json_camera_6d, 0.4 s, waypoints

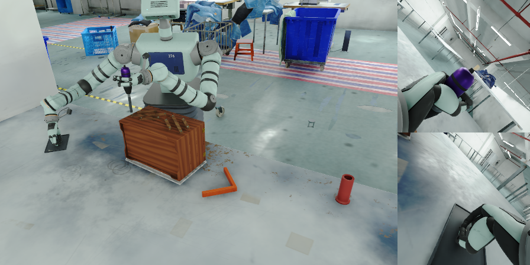R -675 61 1477, 18 86 48, 2 49 -87, 0, tips 15 34 89, 16 46 90, 5 37 55. L -330 -207 1181, -99 3 -15, -14 -53 84, 0, tips 11 -38 96, 17 -26 97, 5 -37 69. Base. Camera 750, -4 -87 -49
{"right": {"position": [-0.675, 0.061, 1.477], "rotation": [0.984, -0.164, -0.068, 0.022, 0.489, -0.872], "gripper": 0.000, "thumb": [0.015, 0.034, 0.089], "index": [0.016, 0.046, 0.090], "middle": [0.005, 0.037, 0.055]}, "left": {"position": [-0.330, -0.207, 1.181], "rotation": [0.056, -0.849, -0.525, -0.138, -0.527, 0.839], "gripper": 0.000, "thumb": [0.011, -0.038, 0.096], "index": [0.017, -0.026, 0.097], "middle": [0.005, -0.037, 0.069]}, "base": [0.000, 0.000, 0.000]}

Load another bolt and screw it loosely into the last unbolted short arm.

{"right": {"position": [-0.687, 0.061, 1.478], "rotation": [0.934, -0.306, 0.185, 0.314, 0.456, -0.833], "gripper": 0.000, "thumb": [0.015, 0.037, 0.088], "index": [0.016, 0.043, 0.089], "middle": [0.005, 0.038, 0.053]}, "left": {"position": [-0.330, -0.208, 1.181], "rotation": [0.052, -0.849, -0.525, -0.138, -0.527, 0.839], "gripper": 0.000, "thumb": [0.025, -0.053, 0.090], "index": [0.021, -0.009, 0.083], "middle": [0.005, -0.036, 0.062]}, "base": [0.000, 0.000, 0.000]}
